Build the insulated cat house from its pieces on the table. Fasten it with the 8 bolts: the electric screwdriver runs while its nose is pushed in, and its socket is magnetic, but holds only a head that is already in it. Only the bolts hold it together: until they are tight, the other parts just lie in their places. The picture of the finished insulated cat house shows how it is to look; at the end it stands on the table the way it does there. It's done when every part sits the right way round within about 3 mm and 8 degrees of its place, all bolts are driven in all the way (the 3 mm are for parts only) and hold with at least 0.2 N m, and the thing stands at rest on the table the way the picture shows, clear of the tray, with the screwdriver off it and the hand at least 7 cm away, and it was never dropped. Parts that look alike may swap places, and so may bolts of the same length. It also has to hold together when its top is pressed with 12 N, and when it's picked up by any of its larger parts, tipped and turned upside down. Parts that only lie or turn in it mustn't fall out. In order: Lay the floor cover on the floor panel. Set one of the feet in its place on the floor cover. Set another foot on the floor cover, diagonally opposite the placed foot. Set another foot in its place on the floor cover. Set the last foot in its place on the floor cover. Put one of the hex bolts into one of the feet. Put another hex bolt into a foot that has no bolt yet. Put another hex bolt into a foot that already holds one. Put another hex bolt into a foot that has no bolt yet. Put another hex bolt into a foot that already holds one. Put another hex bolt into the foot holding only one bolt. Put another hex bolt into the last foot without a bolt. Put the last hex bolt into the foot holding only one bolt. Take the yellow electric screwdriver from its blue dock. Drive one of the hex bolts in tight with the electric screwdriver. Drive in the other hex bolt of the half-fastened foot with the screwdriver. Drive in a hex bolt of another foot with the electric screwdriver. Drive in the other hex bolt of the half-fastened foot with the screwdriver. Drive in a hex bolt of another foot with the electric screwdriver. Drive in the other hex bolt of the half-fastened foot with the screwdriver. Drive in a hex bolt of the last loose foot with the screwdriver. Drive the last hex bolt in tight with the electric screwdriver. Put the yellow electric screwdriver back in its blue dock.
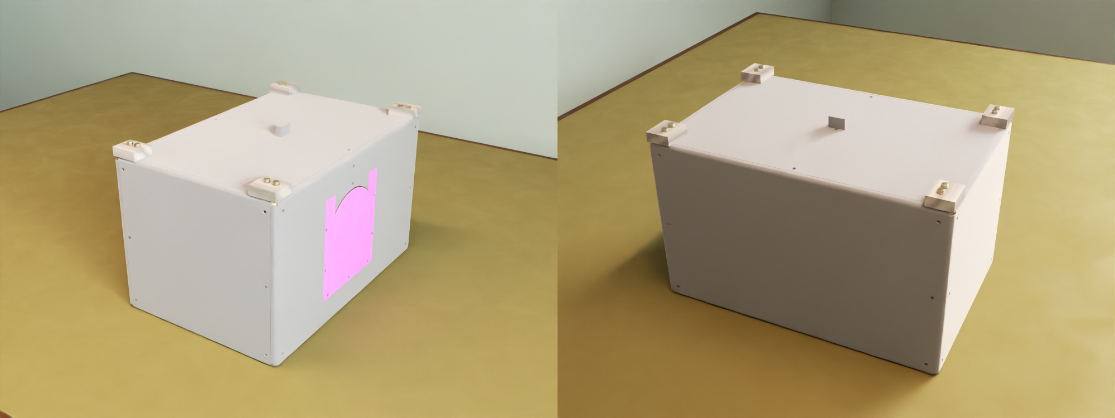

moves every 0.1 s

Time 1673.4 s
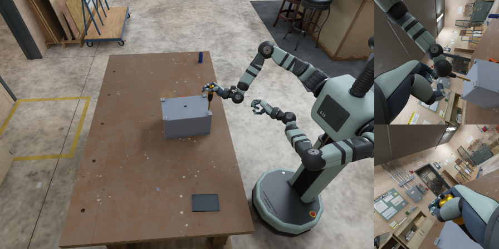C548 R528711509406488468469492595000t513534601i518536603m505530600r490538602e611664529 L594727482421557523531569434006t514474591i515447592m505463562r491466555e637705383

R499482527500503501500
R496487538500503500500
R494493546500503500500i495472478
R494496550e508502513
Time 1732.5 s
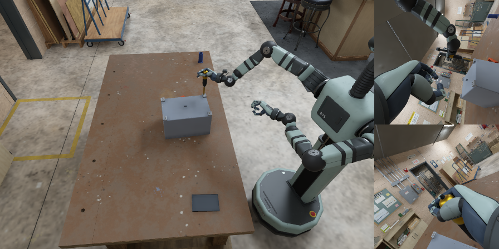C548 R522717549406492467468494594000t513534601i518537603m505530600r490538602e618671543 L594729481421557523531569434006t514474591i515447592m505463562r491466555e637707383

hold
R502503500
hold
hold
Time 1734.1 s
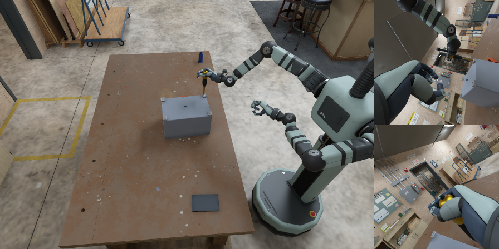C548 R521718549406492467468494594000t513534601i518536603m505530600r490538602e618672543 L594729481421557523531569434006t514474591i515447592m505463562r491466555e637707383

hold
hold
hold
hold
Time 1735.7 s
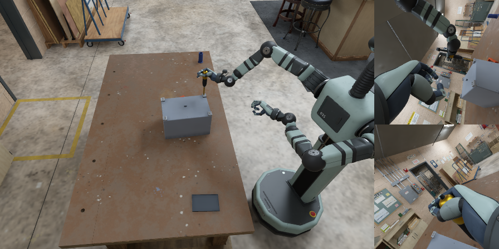C548 R521718549406492467468494594000t513534601i518537603m505530600r490538602e618672543 L594729481421557523531569434006t514474591i515447592m505463562r491466555e637707383

hold
hold
hold
hold
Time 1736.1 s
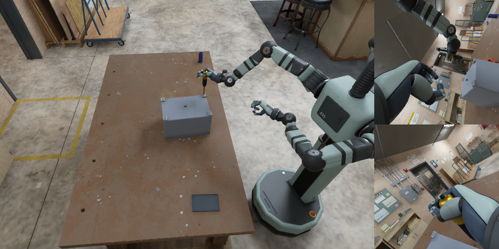C548 R521718549406492467468494594000t513534601i518537603m505530600r490538602e618672543 L594729481421557523531569434006t514474591i515447592m505463562r491466555e637707383

hold
hold
hold
hold
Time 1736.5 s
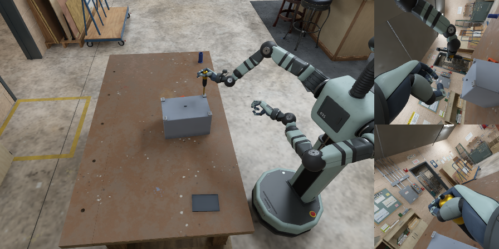C548 R521718549406492467468494594000t513534601i518537603m505530600r490538602e618672543 L594729481421557523531569434006t514474591i515447592m505463562r491466555e637707383

hold
hold
hold
hold
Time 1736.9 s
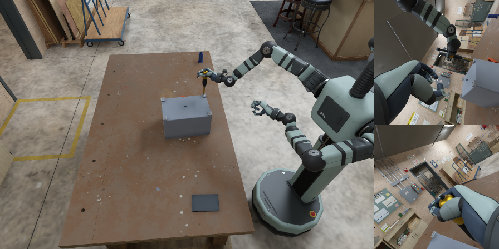C548 R521718549406492467468494594000t513534601i518537603m505530600r490538602e618672543 L594729481421557523531569434006t514474591i515447592m505463562r491466555e637707383

hold
hold
hold
hold
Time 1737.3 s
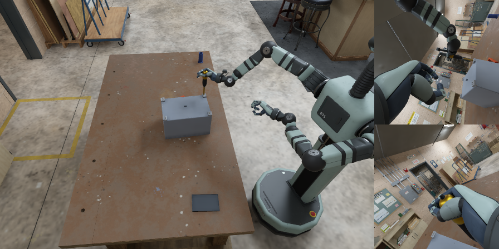C548 R521718549406492467468494594000t513534601i518536603m505530600r490538602e618672543 L594729481421557523531569434006t514474591i515447592m505463562r491466555e637707383

hold
hold
hold
hold
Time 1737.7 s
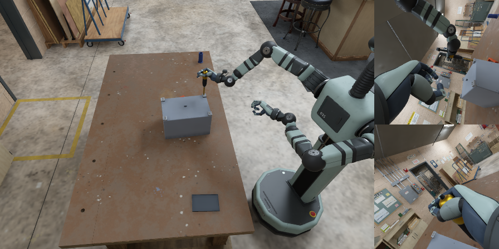C548 R521718549406492467468494594000t513534601i518536603m505530600r490538602e618672543 L594729481421557523531569434006t514474591i515447592m505463562r491466555e637707383

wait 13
Ri495472478
hold
hold
hold
hold
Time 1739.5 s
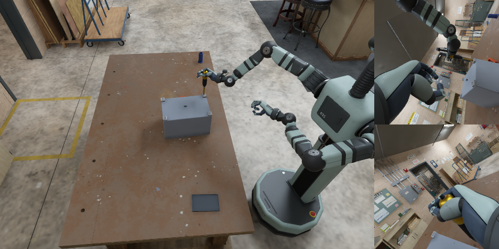C548 R521718549406492467468494594000t513534601i518536603m505530600r490538602e618672543 L594729481421557523531569434006t514474591i515447592m505463562r491466555e637707383

hold
hold
hold
hold
hold
hold
hold
hold
hold
hold
hold
hold
hold
hold
hold
hold
hold
hold
hold
hold
hold
hold
hold
hold
hold
hold
hold
hold
hold
hold
hold
hold
hold
Ri495472478
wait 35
L500497497
R503501500i495472478 L498495492502501500500
R503499500 L495492482503502500500
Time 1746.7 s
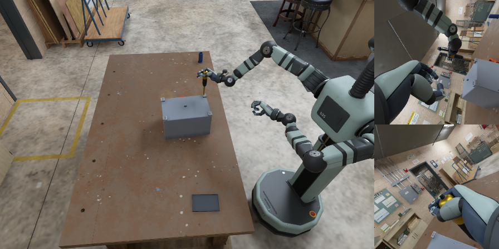C548 R522717549406492467468494594000t513534601i518536603m505530600r490538602e618671543 L593727479421557524530570435006t514474591i515447592m505463562r491466555e637706381

R503495499 L494491472504503501500
R503490499 L492491460505504501500e513494458
R503484499500501501500 L490493451506504500500
R504480499500502501500 L492496445505503500500
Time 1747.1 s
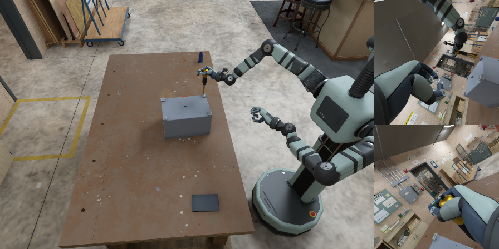C548 R522713549406491468468494595000t513534601i518536603m505530600r490538602e619669544 L588724463423555532527574439006t514474591i515447592m505463562r491466555e643703365

R507481499500502500500 L497500443505502500500e526495455
R508485501500503500500 L498504442504501500500
R507491502500503500500 L497506443504500500500
R505496502 L498507444503500499500
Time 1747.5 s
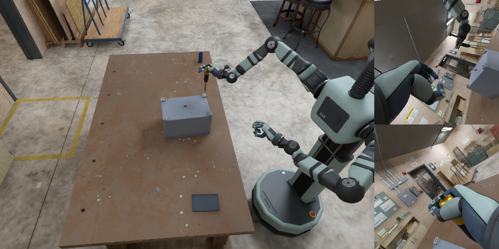C548 R524709550405491472472494596000t513534601i518536603m505530600r490538602e623666546 L587726439423553536527578443006t514474591i515447592m505463562r491466555e655701347

L501508445503499499500e534499470
R502498499 L503508445503499499500
L504509444503498499500
L505508444
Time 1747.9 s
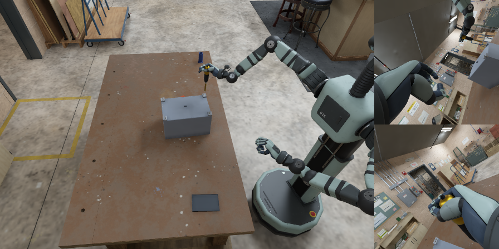C548 R524709550405491472472494596000t513534601i518536603m505530600r490538602e623665545 L588730416423553537529579447006t514474591i515447592m505463562r491466555e669699335

L506506444502498500500
L508506445502497499500e535499483
L510506446502497499500
L511507446501497499500
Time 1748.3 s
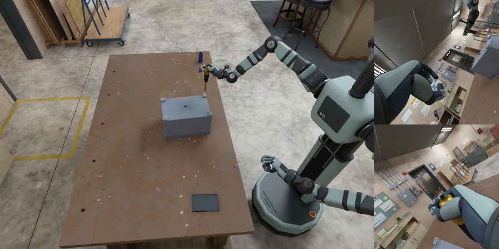C548 R524709550405491472472494596000t513534601i518536603m505530600r490538602e623665546 L591732393423553535532580450006t514474591i515447592m505463562r491466555e684698327

L512507446501497499500
L512507446501496498500
L512506447501496498500
L512505446501496498500
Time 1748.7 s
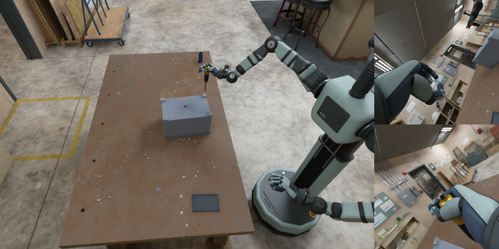C548 R524709550405491472472494596000t513534601i518536603m505530600r490538602e623665546 L595736370422554532537580453006t514474591i515447592m505463562r491466555e696697324

L512506447501495498500
L514507448500495498500
L517506448500495498500e521503499
L519506448500494498500
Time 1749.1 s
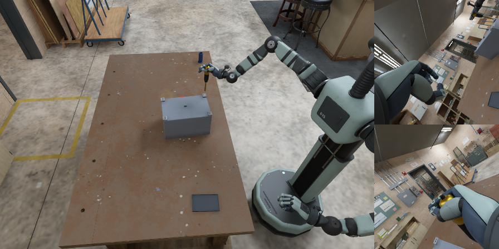C548 R524709550405491472472494596000t513534601i518536603m505530600r490538602e623665546 L601738348422557526543579456006t514474591i515447592m505463562r491466555e705696323

L519508447500493498500
L518506451500493498500
L515504458500494498500
L512502468499495498500
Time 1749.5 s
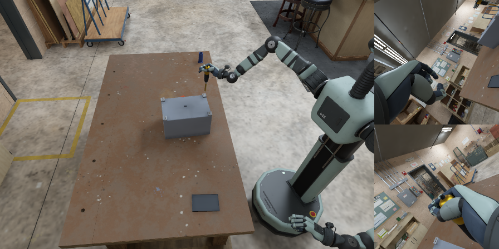C548 R524709550405491472472494596000t513534601i518536603m505530600r490538602e623665546 L607741328422559519549578460006t514474591i515447592m505463562r491466555e712697323

L508502479499496498500
L505500490500497499500
hold
L501499500
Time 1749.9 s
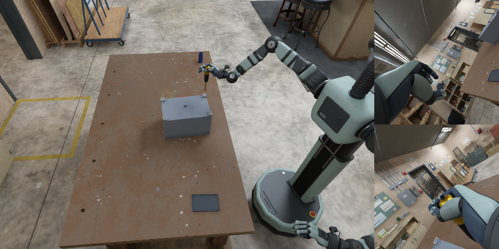C548 R524709550405491472472494596000t513534601i518536603m505530600r490538602e623665546 L609741324422560516551577462006t514474591i515447592m505463562r491466555e713697323

Ri495472478
hold
hold
hold
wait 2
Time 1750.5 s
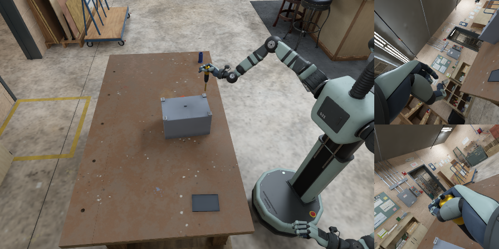C548 R524709550405491472472494596000t513534601i518536603m505530600r490538602e623665546 L609741324422560516551577461006t514474591i515447592m505463562r491466555e713697323

B500495498
B499485495
L501499502 B499472492
B498461488
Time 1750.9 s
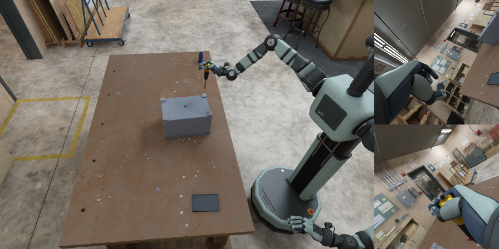C548 R524708559404491473474494596000t513534601i518536603m505530600r490538602e623665552 L605742332422560518550577461006t514474591i515447592m505463562r491466555e710697329

B498451484
B497444482
B497439481
B496438481
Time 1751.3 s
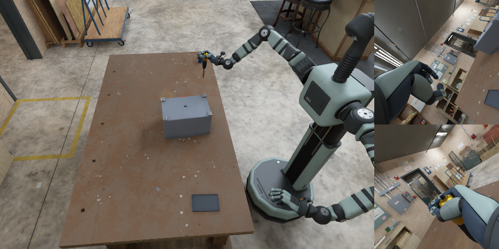C548 R523709593403491478479494598000t513534601i518536603m505530600r490538602e622666578 L592741362423560522548577458006t514474591i515447592m505463562r491466555e698697350

B496439481
B497442482
B498448483
B498457486
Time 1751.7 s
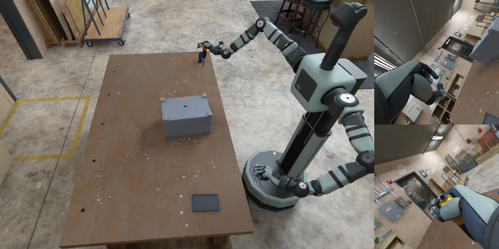C548 R524709622402491483483495598000t513534601i518536603m505530600r490538602e622665606 L582741388424560525546577456006t514474591i515447592m505463562r491466555e686697374

B498468490
B499481494
B500492497
B501492497
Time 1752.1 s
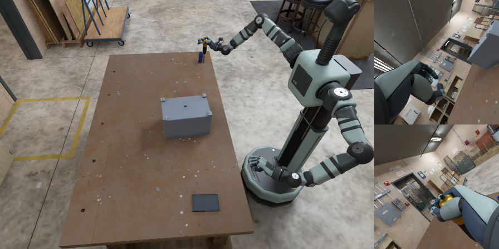C548 R525709635402491485485495599000t513534601i518536603m505530600r490538602e623665616 L578741400425560527546577455006t514474591i515447592m505463562r491466555e681697384

B502482495
B503469491
B503458488
B504448485
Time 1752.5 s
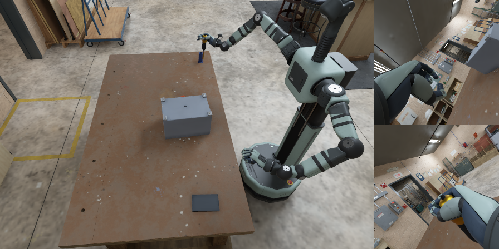C548 R525709652401491488488494599000t513534601i518536603m505530600r490538602e622666629 L571742416426560529544577454006t514474591i515447592m505463562r491466555e675697395

B505441483
B505438482
B505437482
B505440482
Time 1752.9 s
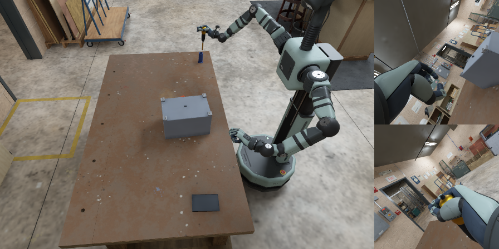C548 R525709686401491493493494600000t513534601i518536603m505530600r490538602e621665657 L559741447427560533542577451006t514474591i515447592m505463562r491466555e663697421

B505444483
B504449485
B503458488
B502469491
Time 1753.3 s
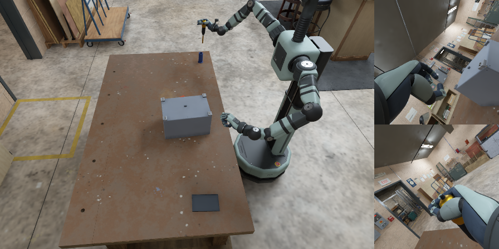C548 R527709713400491497497495600000t513534601i518536603m505530600r490538602e622665681 L551741473429561536540577449006t514474591i515447592m505463562r491466555e653697443

B502482494
hold
Ri495472478
hold
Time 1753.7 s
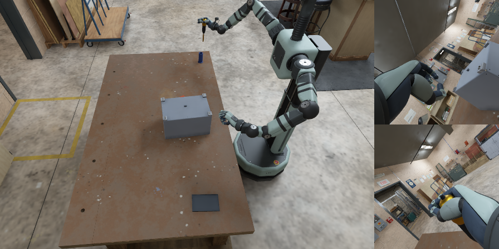C548 R527708715400491497498494600000t513534601i518536603m505530600r490538602e622665686 L550742475429560536539577450006t514474591i515447592m505463562r491466555e651697448

hold
hold
hold
hold
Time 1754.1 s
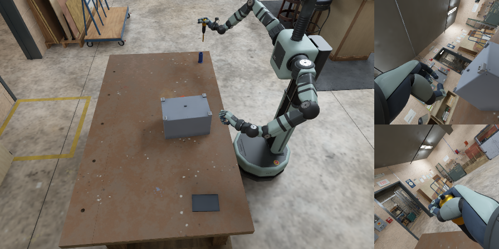C548 R528709716400491498498494600000t513534601i518536603m505530600r490538602e622665686 L550741476429560536539577449006t514474591i515447592m505463562r491466555e651697448

hold
hold
hold
hold
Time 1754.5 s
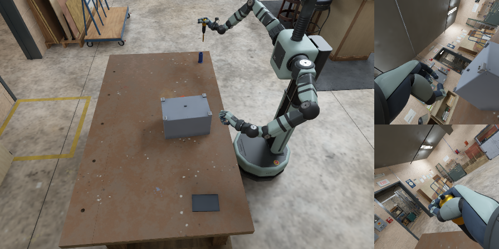C548 R528709716400491498498494600000t513534601i518536603m505530600r490538602e622665686 L550742476429560536539577449006t514474591i515447592m505463562r491466555e651697448

hold
hold
R503502501500501500500
R505506502500503500500
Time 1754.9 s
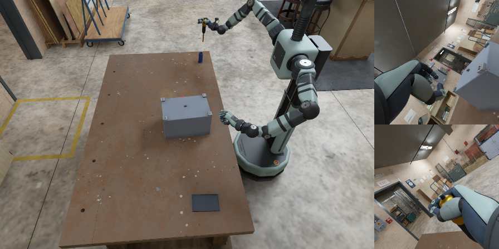C548 R528709716400491498499494600000t513534601i518536603m505530600r490538602e622666686 L550741476429560536539577449006t514474591i515447592m505463562r491466555e651697448

R506514505500506499500
R506522510500509499500
R502530515500512499500
R497535518500514499500
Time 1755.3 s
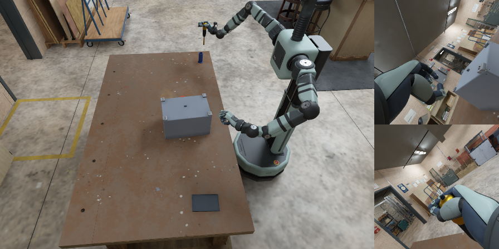C548 R529720721401492513513494599000t513534601i518536603m505530600r490538602e620673687 L550741476429560536539577449006t514474591i515447592m505463562r491466555e651697448

R494537519500513499500
R493535517501511500500
R494530512500508500500
R497522507499505499500
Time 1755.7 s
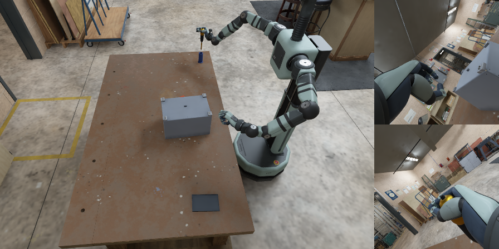C548 R526734729404491526527494596000t513534601i518536603m505530600r490538602e614689686 L550742476429560536539577449006t514474591i515447592m505463562r491466555e651697448

R500514503
R501508500
R501504499500500500500
hold
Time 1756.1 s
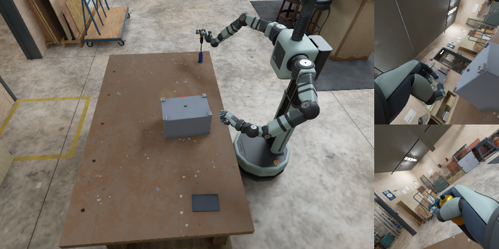C548 R526738729404492528528494596000t513534601i518536603m505530600r490538602e612693684 L550741476429560536539577449006t514474591i515447592m505463562r491466555e651697448

hold
hold
R501498499
hold
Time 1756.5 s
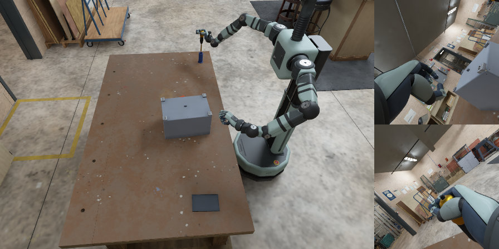C548 R525738729404492528528494596000t513534601i518536603m505530600r490538602e612693684 L550742476429560536539577449006t514474591i515447592m505463562r491466555e651697448

hold
hold
hold
hold
hold
hold
hold
Ri495472478
hold
hold
hold
hold
hold
hold
hold
hold
hold
hold
hold
hold
hold
hold
hold
hold
hold
hold
hold
hold
hold
hold
hold
hold
hold
hold
hold
hold
hold
hold
hold
hold
hold
hold
Rt508520491
hold
Ri495472478
hold
hold
hold
hold
hold
hold
hold
hold
hold
hold
hold
hold
hold
hold
hold
hold
hold
hold
hold
hold
hold
hold
hold
hold
hold
hold
hold
hold
hold
hold
hold
hold
hold
hold
hold
hold
hold
Ri495472478
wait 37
Ri495472478
hold
hold
hold
hold
hold
hold
hold
hold
hold
hold
hold
hold
hold
hold
hold
hold
hold
hold
hold
hold
hold
hold
hold
hold
hold
hold
hold
hold
hold
hold
hold
hold
Rt509520491
hold
hold
hold
hold
hold
Ri495472478
hold
hold
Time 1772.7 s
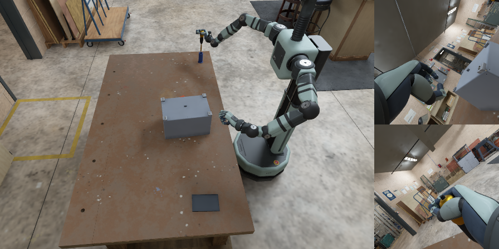C548 R525738729404492528528494596000t513534601i518536603m505530600r490538602e612693684 L550742476429560536539577449006t514474591i515447592m505463562r491466555e651697448

hold
hold
hold
hold
hold
hold
hold
hold
hold
hold
hold
hold
hold
hold
hold
hold
hold
hold
hold
hold
hold
hold
hold
hold
hold
hold
hold
hold
hold
hold
hold
hold
hold
hold
hold
hold
Ri495472478
hold
hold
hold
hold
hold
hold
hold
hold
hold
hold
hold
hold
hold
hold
hold
hold
hold
hold
hold
hold
hold
hold
hold
hold
hold
hold
hold
hold
hold
hold
hold
hold
hold
hold
hold
Rt509521490
hold
hold
Ri495472478
hold
hold
hold
hold
hold
hold
hold
hold
hold
hold
hold
hold
hold
hold
hold
hold
hold
hold
hold
hold
hold
hold
hold
hold
hold
hold
hold
hold
hold
hold
hold
hold
hold
hold
hold
hold
hold
Ri495472478
hold
hold
hold
hold
hold
hold
hold
hold
hold
hold
hold
hold
hold
hold
hold
hold
hold
hold
hold
hold
hold
hold
hold
hold
hold
hold
hold
hold
hold
hold
hold
hold
hold
hold
hold
hold
hold
Ri495472478
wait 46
R501499500
R501500500
R501502500499500499500
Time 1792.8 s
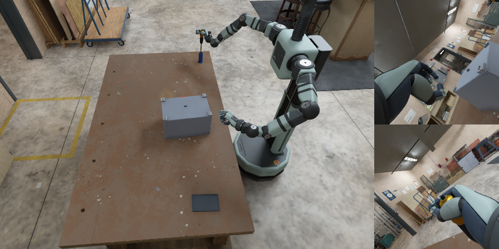C548 R525738729404492528528494596000t513534601i518536603m505530600r490538602e612694684 L550742476429560536539577449006t514474591i515447592m505463562r491466555e651697448

R501504500
R502508500498500500500
R503513500
R503517500499500499500
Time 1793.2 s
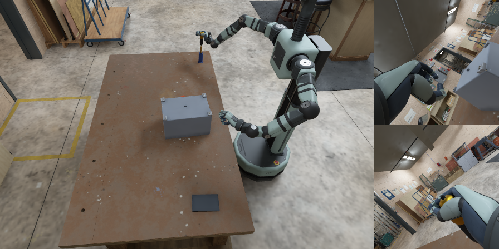C548 R525742729404492528528495596000t513534601i518536603m505530600r490538602e611696683 L550742476429560536539577449006t514474591i515447592m505463562r491466555e651697448

R501520500
R500522501
R500523501
R501521500
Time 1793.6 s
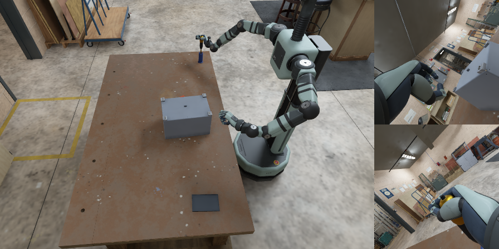C548 R525752730404493528528495596000t513534601i518536603m505530600r490538602e609705680 L550742476429560536539577449006t514474591i515447592m505463562r491466555e651697448

R501518499
R501514499
R501509499
R502504499
